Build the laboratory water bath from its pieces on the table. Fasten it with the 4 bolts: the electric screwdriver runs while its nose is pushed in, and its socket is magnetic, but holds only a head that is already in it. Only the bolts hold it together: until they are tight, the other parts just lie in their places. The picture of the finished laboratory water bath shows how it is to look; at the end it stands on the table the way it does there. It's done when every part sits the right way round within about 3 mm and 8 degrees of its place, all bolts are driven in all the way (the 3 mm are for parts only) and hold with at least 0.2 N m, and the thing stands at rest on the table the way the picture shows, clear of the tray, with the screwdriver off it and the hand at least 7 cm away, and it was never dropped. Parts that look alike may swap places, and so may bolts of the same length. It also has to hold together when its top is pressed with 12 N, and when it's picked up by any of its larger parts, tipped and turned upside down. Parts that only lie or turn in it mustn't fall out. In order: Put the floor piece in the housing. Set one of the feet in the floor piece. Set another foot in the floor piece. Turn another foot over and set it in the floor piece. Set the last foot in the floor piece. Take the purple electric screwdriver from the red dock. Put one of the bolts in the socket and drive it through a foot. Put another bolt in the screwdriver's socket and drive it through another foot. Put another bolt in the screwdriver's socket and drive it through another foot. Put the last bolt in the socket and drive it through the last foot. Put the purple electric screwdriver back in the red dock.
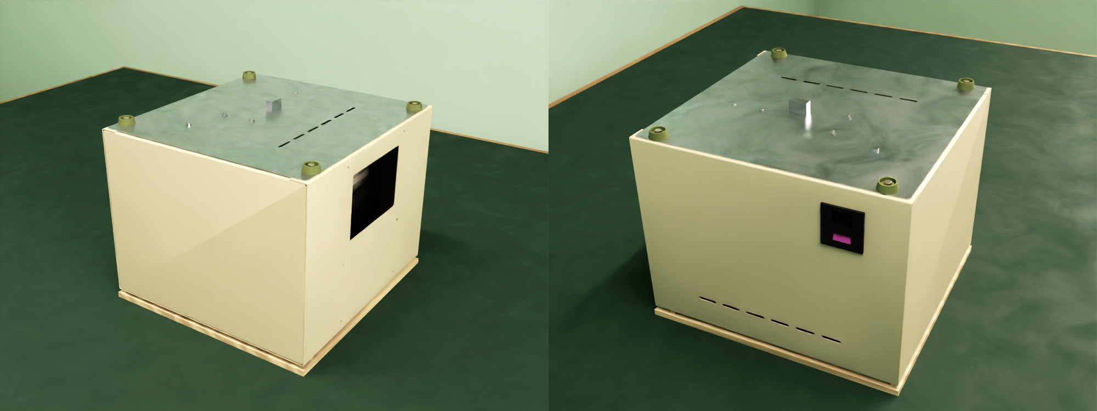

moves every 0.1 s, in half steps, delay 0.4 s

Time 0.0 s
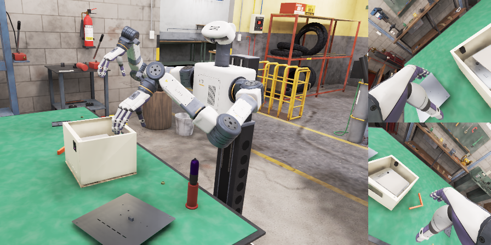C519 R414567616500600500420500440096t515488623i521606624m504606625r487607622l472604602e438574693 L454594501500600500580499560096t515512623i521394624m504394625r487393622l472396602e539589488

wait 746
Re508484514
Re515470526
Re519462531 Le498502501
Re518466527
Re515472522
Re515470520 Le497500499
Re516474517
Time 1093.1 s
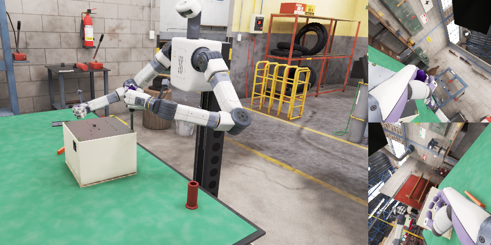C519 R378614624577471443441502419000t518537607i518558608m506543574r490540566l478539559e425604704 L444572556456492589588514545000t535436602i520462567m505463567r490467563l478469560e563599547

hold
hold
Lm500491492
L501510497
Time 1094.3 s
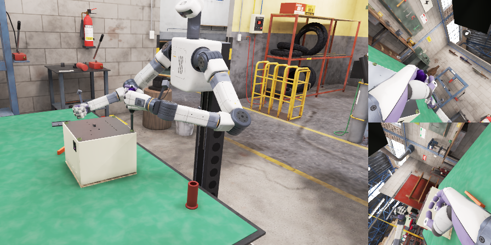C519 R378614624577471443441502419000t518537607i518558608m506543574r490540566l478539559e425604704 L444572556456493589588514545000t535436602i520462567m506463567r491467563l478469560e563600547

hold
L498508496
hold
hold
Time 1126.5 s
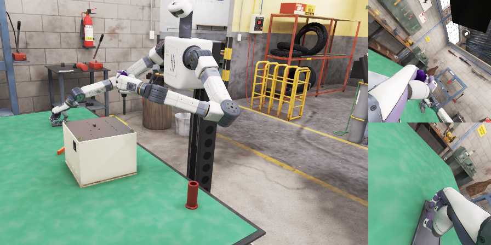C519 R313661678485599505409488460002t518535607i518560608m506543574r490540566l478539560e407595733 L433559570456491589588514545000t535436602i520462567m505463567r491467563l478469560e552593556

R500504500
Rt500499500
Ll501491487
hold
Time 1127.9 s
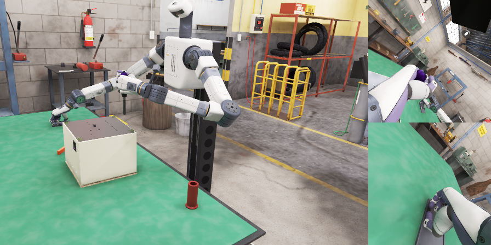C519 R313663678485599505409488460002t517535606i518560608m506543574r490540566l478539560e407596732 L434559570456491589588514545000t535436602i520462567m506463567r491467563l478469560e552593556

Ll499492488
hold
hold
hold
Lr498490491
hold
hold
Lm500491491l500491488
hold
hold
Ll501492488
hold
Rt500498502
hold
hold
hold
Li500493491r499489491
Lm500491492
hold
hold
hold
hold
Ll500492488
hold
hold
hold
hold
Rt501498501 Li501494491m499490492
hold
hold
Rt500498501
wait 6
R501504502t500499501 Lm500491492
R501502502
R499500503
hold
R499502503
R499506503t499499500
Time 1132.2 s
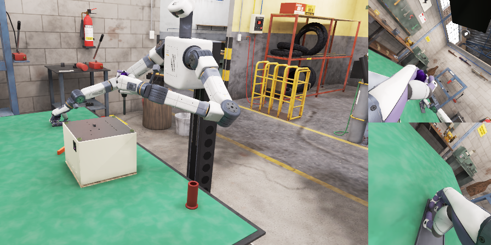C519 R313663678485599505409488460002t518534606i518560608m506543574r490540566l478539560e407596732 L433559570456491589588514545000t535436602i520462567m505463567r491467563l478469560e552593556

R501508502
hold
hold
Ri499500500
Rt499500501
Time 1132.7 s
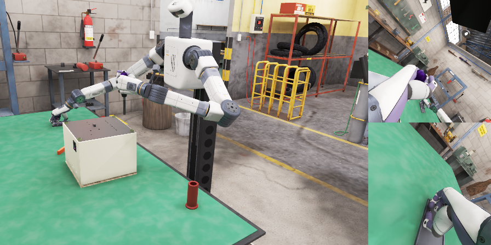C519 R313663678485599505409488460002t518534606i518560608m506543574r490540566l478539560e407596732 L433559570456491589588514545000t535436602i520462567m505463567r491467563l478469560e552593556

hold
R499506503
Rt500499501 Lm500491492
hold
Rt500500501i500498500
Rt500503501i500495500
hold
R501506502t500503501i500495500
Rt500502501i500495500
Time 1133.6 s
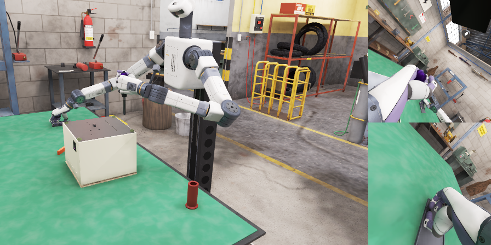C519 R313663678485599505409488460002t517535605i518560608m506543574r490540566l478539560e407596732 L434559570456491589588514545000t535436602i520462567m505463567r491467563l478469560e552593556

hold
Rt500498501i500499500
Rt500500499i500498499m500500498r500500498l501500499
Rm500500497r500500497l501500497
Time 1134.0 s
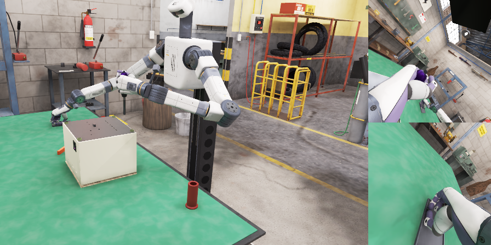C519 R313663679485599505409488460000t517538605i519554608m506543574r490540566l478539560e407596732 L433559570456491589588514545000t535436602i520462567m505463567r491467563l478469560e552593556

Rm500500497
Rm500500497r500500497l500500498
Rm500500497r500501498l500501498
hold
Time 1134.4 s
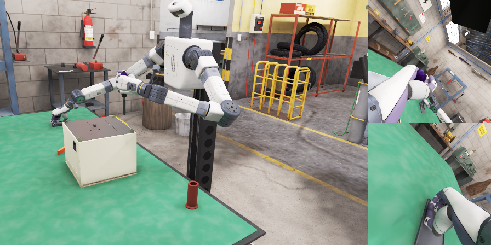C519 R313663679485599505409488460000t517538605i519552607m506543573r490540565l479539559e407596732 L433559570456491589588514545000t535436602i520462567m505463567r491467563l478469560e552593556

R501500502r500501499
R501494502 Lr499490490
R500486500
R500480500
R500476500
R502474499
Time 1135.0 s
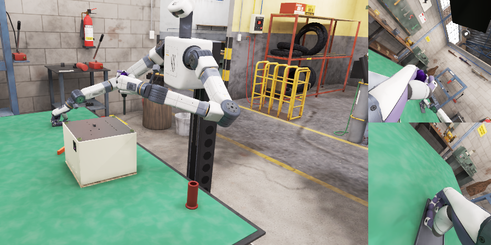C519 R313663679485599505409488460000t517538605i519552607m507544569r490541561l479540555e408596732 L433559570456491589588514545000t535436602i520462567m505463567r491467563l478469560e552593556

R502482499
R500492500
hold
Lr499489491
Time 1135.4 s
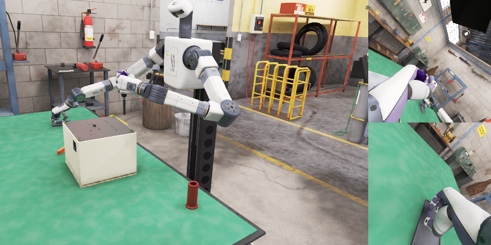C519 R313660679485599505409488460000t517538605i519552607m507544569r490541561l479540555e407595734 L433559570456491589588514545000t535436602i520462567m506463567r491467563l478469560e552593556

hold
hold
hold
hold
hold
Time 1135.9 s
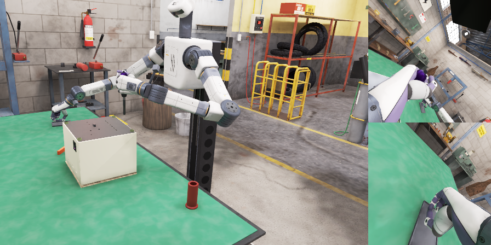C519 R313658679485599505409488460000t517538605i519552607m507544569r490541561l479540555e407595735 L433559570456491589588514545000t535436602i520462567m506463567r491467563l478469560e552593556

Lm500491491
Li500493491
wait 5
Rt501501500 Li501493491
Lm500491492
hold
hold
Ri500498499
hold
hold
Rt500502500 Lr498490491
